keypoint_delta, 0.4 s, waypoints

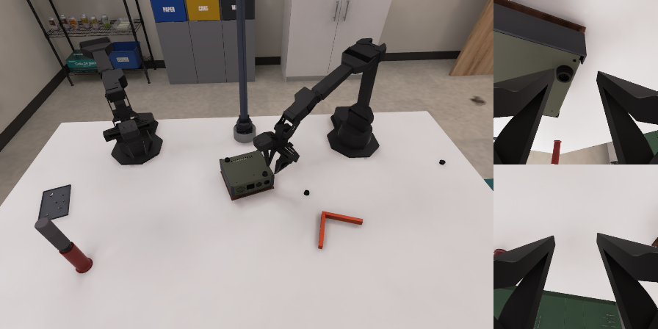R -370 624 668, 12 97 -24, 89 1 46, 40. L 72 703 670, -27 95 -17, 55 1 -83, 40. Camera 810, -2 71 70, 100 2 0

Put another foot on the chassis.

R500500500 L565514481530507512516507501
